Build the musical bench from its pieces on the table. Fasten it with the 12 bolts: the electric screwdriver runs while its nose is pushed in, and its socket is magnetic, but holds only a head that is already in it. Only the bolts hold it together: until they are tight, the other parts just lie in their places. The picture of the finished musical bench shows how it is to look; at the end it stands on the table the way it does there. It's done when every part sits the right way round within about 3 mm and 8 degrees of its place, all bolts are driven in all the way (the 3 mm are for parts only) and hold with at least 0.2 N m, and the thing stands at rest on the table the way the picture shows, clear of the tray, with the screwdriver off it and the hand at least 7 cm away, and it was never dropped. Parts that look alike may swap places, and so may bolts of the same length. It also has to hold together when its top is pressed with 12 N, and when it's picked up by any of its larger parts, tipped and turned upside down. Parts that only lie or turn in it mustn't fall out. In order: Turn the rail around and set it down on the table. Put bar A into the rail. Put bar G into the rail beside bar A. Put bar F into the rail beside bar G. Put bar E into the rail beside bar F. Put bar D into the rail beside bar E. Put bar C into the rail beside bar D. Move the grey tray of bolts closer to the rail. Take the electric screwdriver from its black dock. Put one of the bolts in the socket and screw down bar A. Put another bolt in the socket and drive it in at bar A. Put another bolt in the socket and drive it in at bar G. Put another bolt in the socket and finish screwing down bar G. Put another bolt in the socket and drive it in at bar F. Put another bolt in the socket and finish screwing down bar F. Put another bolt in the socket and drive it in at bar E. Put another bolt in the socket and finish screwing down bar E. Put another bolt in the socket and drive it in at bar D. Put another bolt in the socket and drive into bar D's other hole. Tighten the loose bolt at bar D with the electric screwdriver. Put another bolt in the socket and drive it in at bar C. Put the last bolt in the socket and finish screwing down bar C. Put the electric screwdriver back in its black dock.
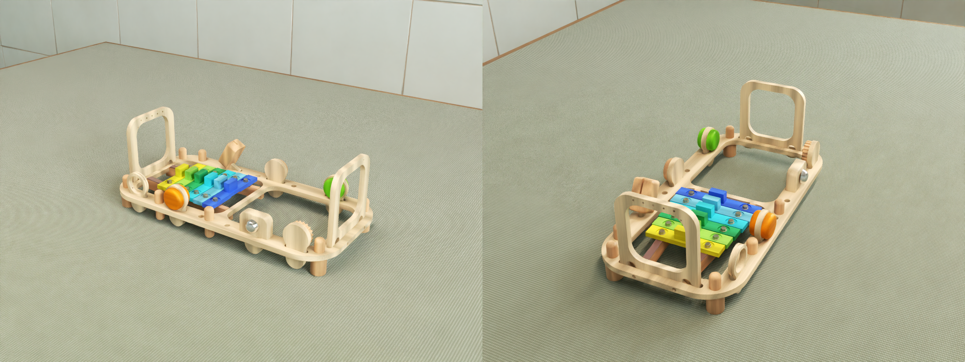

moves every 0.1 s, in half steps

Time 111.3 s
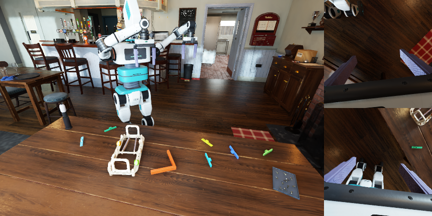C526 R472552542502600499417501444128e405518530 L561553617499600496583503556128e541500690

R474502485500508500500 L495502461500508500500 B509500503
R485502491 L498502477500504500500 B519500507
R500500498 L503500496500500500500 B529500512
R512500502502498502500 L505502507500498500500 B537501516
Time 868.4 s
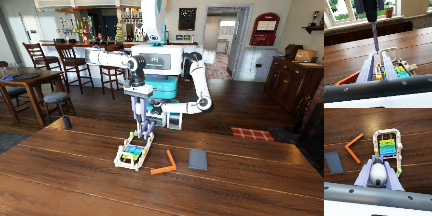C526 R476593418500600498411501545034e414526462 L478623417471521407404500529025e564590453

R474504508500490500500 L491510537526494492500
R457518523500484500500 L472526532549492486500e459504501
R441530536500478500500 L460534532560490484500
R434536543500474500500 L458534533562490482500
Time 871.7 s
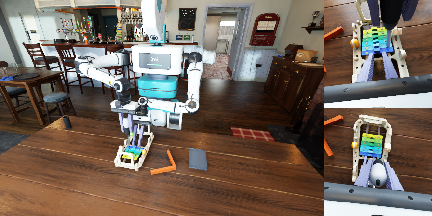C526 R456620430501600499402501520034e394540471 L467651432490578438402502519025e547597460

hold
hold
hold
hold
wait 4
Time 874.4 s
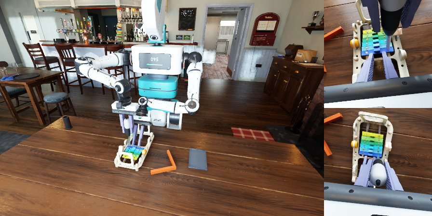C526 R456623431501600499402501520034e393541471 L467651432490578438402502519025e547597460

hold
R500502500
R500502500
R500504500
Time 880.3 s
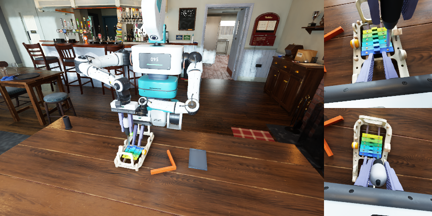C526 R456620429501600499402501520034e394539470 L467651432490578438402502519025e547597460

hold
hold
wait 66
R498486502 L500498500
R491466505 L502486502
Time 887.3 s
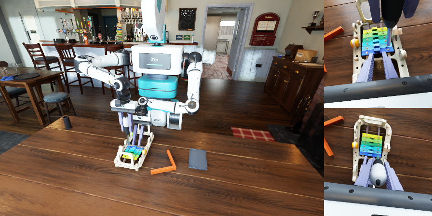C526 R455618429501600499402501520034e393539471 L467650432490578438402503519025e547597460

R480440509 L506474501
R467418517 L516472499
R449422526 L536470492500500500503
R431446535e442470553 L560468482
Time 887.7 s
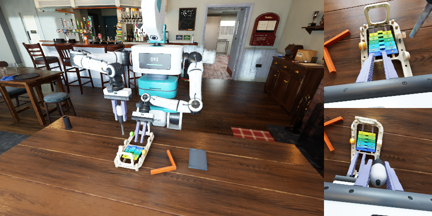C526 R446602434501600498402501519034e386532477 L473643431490578438402502519025e551595458

R418470540 L580466473500500500509
R409486543 L590464471
R405494544 L591462469500498500506
R405498546 L589462467
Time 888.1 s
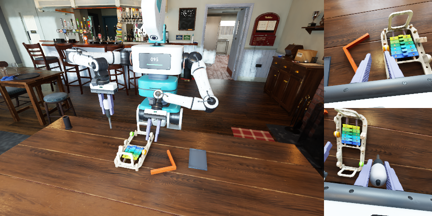C526 R426599444501600498402502519034e371531493 L493635425489578439402502519040e571589455

R407500547 L591462467500500498507
R407502547e458506590 L591460469
R409500547 L579466475507486509504
R411496547 L560474482516462525500
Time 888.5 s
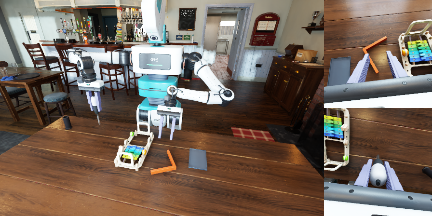C526 R405600454501600498402502519034e362533514 L511627419490580441401496511051e591580456

R409498545 L542482489524442537500
R407500543 L529490495527430543500
R407500543 L523494496527426543503
R407500545 L523496498528424539500
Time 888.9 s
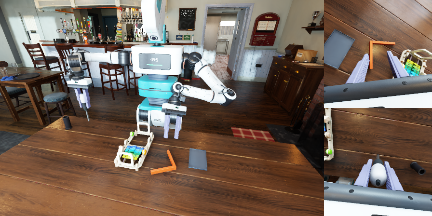C526 R385600464501600498402502519034e358537533 L517625419490588454416468456054e595581460

R409500547 L520496501528420537500
R409498547 L518494501528418535500
R407496547 L518494499527418533500
R405498546 L521496498525418529500e484512501
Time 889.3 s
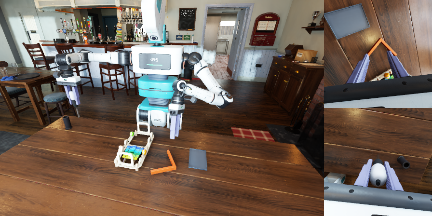C526 R364600475501600498402502519034e360539549 L519624420490594468469467411054e592586462

R407500547 L521496498524416525503e496482485
R409500545 L517494497523414520500e511454470
R409502543 L519494497523414518504e513448470
R409504543 L520492499524412516500e517450474
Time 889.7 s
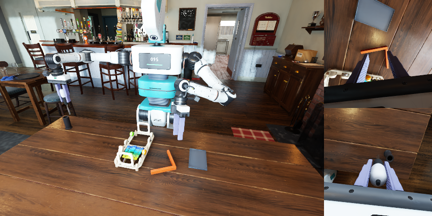C526 R343600485501600498402502519034e362540557 L522622419492598480536484408058e593579457

R422508539 L522492502522410514505e512458480
R440516530 L522492500523410510500e509462483
R462514518500500502500 L523492498521412508500e507462485
R486506508 L525490496520412503500e508464487
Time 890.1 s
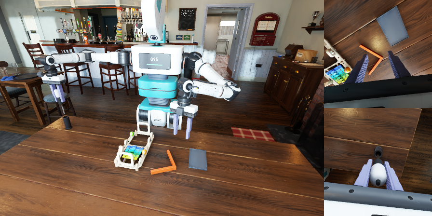C526 R331603491501600498402501519034e362541560 L526620418495600492588501452059e596570453

L529490497516428501500e509472493
L532488493510456500504e516472499
L525490494504480501500
L511494498502494500497
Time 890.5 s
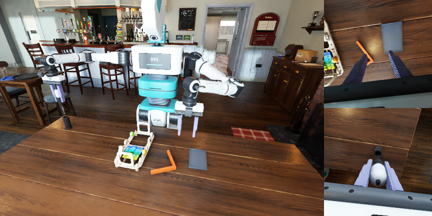C526 R332603491501600498402501519034e362541560 L532618416496600498598503481063e599564453

L502498500
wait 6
R500498500
hold
hold
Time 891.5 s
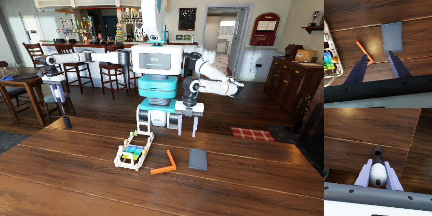C526 R332603491501600498402501519034e362541560 L532618416496600498598503480060e598564452

R500506500
R500520500
R500532502e502508502
R500540502 Le502494500
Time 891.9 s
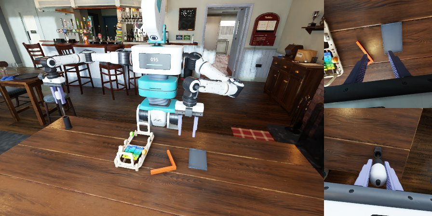C526 R332608491501600498402501519034e362541560 L532618416496600498598503480060e598564452

R500546500
R502552500
R502556502
R500554502e499508496
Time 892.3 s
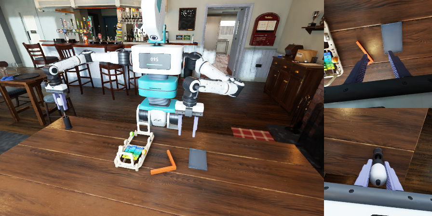C526 R332620492501600498402501519034e362541559 L532618416496600498598503480060e599563452

R498544500
R498530500
R500518500
R502514500
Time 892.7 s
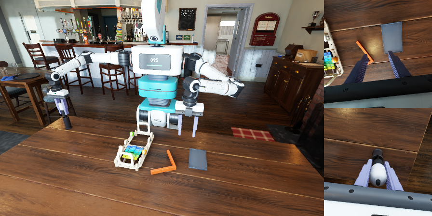C526 R331628492501600498402501519034e362542558 L532617416496600498598503480060e599564452

R502512498
R502510498
R502508500
R500506500
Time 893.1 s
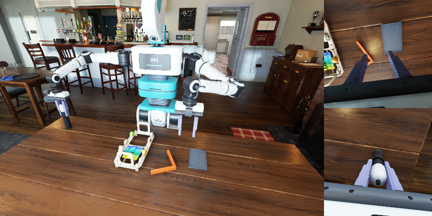C526 R332630491501600498402501520034e361542557 L532618416496600498598503480060e599564452

R500504500
hold
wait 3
R500506500500500500530 L500506500
hold
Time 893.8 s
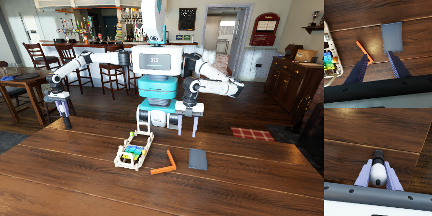C526 R332631491501600498402501520034e361542557 L532618416496600498598503480060e599564452

hold
hold
L500498500
hold
hold
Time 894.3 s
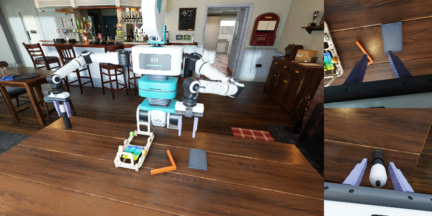C526 R332632491501600498402501519064e361542557 L532618416496600498598503480060e599564452

hold
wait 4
R500486500
R500466500
R500450500
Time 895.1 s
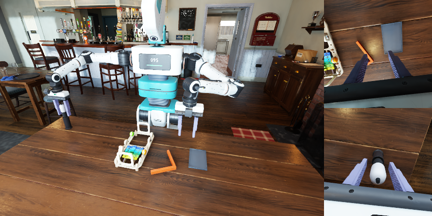C526 R332629491501600498402501519064e362542558 L532618416496600498598503480060e599564452

R500440500
R500434500
R500432500
R500432500
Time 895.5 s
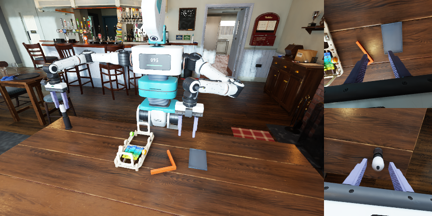C526 R332614491501600498402501519064e362541560 L532618416496600498598503480060e599564452

R500430500
R500440502
R500454502
R500472500
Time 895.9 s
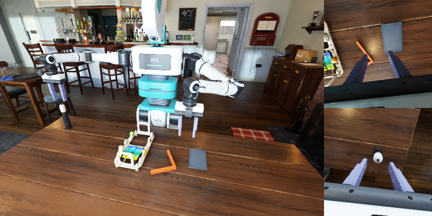C526 R332600492501600498402501519064e362541560 L532618416496600498598503480060e599564452

R500490500
hold
hold
hold
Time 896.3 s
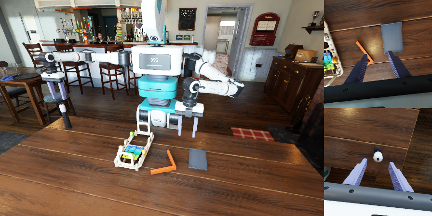C526 R332599492501600498402501519064e362541560 L532618416496600498598503480060e599564452

R500500500
hold
hold
hold
